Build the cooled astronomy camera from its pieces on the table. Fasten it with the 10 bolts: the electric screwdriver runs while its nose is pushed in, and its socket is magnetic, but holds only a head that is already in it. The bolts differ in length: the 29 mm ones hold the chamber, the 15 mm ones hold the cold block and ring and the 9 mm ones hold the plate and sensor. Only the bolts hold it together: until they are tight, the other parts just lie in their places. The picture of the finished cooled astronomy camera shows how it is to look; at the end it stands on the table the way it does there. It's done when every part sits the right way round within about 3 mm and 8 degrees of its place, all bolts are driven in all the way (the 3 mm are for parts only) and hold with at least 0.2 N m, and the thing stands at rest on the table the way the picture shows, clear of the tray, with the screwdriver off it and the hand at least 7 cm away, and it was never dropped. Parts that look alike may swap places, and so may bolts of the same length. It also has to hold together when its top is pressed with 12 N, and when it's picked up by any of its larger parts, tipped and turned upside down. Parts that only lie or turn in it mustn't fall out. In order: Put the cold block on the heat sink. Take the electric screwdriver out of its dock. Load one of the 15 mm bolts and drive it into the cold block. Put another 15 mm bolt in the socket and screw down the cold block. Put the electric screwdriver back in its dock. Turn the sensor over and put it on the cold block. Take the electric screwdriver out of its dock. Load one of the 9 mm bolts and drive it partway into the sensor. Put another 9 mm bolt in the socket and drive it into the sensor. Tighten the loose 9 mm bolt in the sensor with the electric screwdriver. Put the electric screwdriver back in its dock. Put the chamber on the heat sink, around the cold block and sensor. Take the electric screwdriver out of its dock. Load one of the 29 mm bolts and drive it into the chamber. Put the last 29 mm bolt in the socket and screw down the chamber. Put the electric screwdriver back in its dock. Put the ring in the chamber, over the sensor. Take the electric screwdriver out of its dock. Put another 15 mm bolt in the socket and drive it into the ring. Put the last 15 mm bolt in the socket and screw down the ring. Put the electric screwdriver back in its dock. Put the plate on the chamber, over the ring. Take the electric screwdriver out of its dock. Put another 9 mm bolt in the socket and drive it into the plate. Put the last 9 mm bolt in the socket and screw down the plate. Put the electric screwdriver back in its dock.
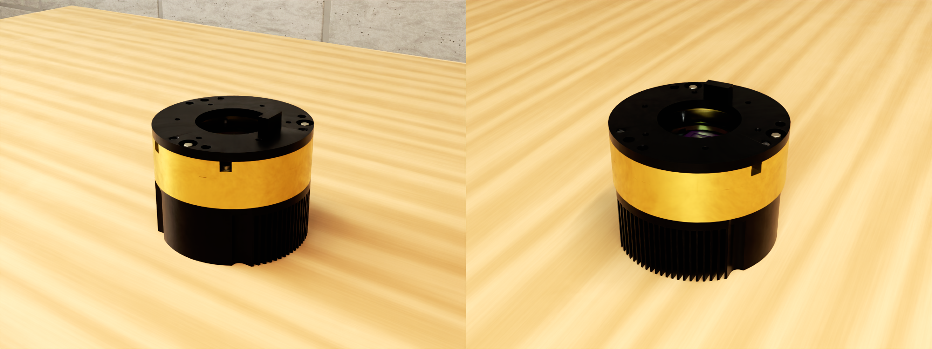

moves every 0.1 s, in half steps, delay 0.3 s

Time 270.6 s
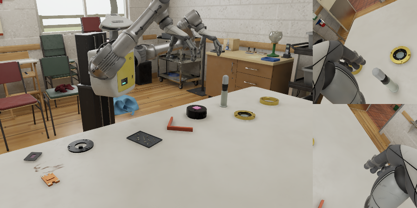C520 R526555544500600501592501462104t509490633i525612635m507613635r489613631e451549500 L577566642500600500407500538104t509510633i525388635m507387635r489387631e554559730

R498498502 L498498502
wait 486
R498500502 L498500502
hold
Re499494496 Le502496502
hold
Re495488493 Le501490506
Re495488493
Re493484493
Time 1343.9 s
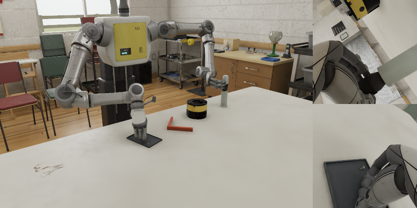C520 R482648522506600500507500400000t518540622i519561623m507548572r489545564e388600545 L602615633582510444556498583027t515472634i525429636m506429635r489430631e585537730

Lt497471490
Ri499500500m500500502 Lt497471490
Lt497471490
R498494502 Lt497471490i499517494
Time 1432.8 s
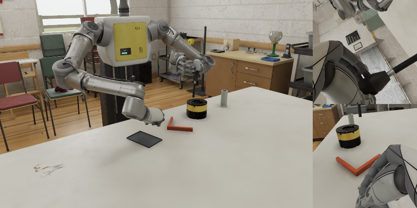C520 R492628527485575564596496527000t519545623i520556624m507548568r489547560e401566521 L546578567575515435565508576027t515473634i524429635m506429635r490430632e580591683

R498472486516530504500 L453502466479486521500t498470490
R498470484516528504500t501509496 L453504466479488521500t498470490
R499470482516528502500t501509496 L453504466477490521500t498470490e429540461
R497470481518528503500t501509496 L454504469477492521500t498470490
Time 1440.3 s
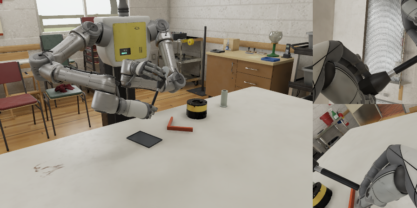C520 R491604511537540584589511456000t519545623i520556624m507548568r489547560e378557522 L503576529587534465511556582027t515473634i525430635m506430635r490430632e525604617

Lt499469489
Lt499469489
Lt499469489
Lt499469489
Rt502509495 Lt499469489
Lt499469489
Lt499469489
Lt499469489
Lt499469489
Lt500469489
Lt500469489
Rt502508496i501497499 Lt500469489r499505499
Rt501507497i500498499 Lt500469489
Rt501506497 Lt500469489
Rt501505497m500500501r500500501 Lt500469489
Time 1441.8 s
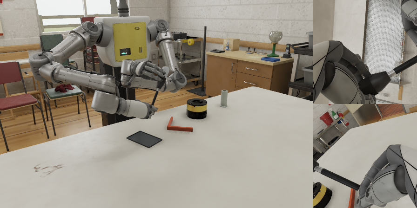C520 R491604511537540584589511456000t519545623i520556624m507548568r489547560e378557522 L503576529587534465511556582027t515473634i525430635m506430635r490430632e525603617

Ri500498499m500500502r500499502 Lt500469489
Rm500500503 Lt500469489
Rt501504498r500499502 Lt500469489
Ri500499500m500499502 Lt500469489
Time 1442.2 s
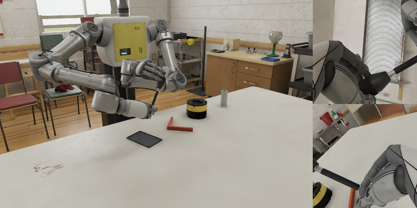C520 R491604511537540584589511456000t519545623i520556624m507548568r489546561e378557522 L503576529587534465511556582027t515473634i525430635m506430635r489430632e525603617

Rm500499502r500499502 Lt500469489
Lt500469489
Rm500500502 L501494506t500469489r500505498
L503492509t500469489
Ri501497499 L503490509t500469489
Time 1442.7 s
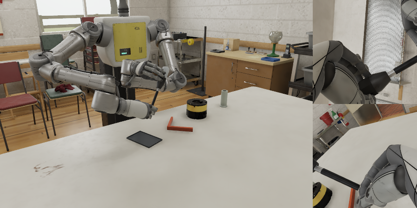C520 R491604511537540584589511456000t519545623i520556624m507547572r489545564e378557522 L503576529587534465511556582027t515473634i525430635m506430635r489430632e525603617

R501498504t500502500i501497498r500500501 L503488509t500469489
L503490507t500469489r500504499
Ri500497498 L503492505t500469489
Rt500502499i500497499 Lt500469489
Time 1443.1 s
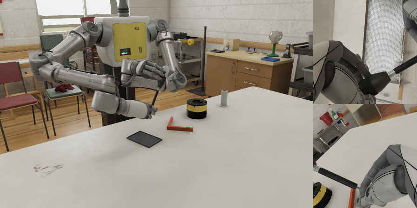C520 R491604511537540584589511456000t519546622i520557624m507547573r489545564e378557522 L504575530587534465511556582027t515473634i525430635m506430635r489430631e526603617

Rt500502499 Lt500469489
Rt500502499 L499498504t500469489
Lt500469489
Lt500469489
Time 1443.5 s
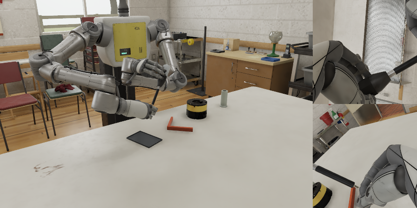C520 R491604511537540584589511456000t519547622i520556624m507547573r489545565e378557522 L504574531587534465511556582027t515473634i525430635m506430635r489430632e526603617

Lt500469489
Lt500469489
Lt500469489
Lt500469489
Lt500469489
Lt500469489
Lt500469489
Lt500469489
Lt500469489
Lt500469489
Lt500469489
Lt500469489
Lt500469489
Lt499469489
